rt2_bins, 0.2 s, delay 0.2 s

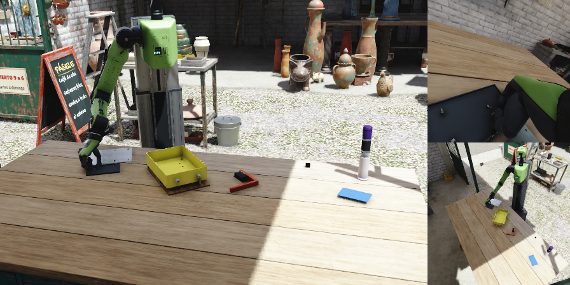R 481 -400 759, 21 13 -97, 55 -83 1, 2, tips 18 34 106, 19 59 107, 6 43 74, -10 40 66. Base. Camera 2385 -325 1590, -90 23 -37, 26 96 -3

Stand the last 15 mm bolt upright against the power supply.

0 128 128 128 128 128 128 255 128 131 127 129 126 127 128 128 126 128 128 126 128 128 128
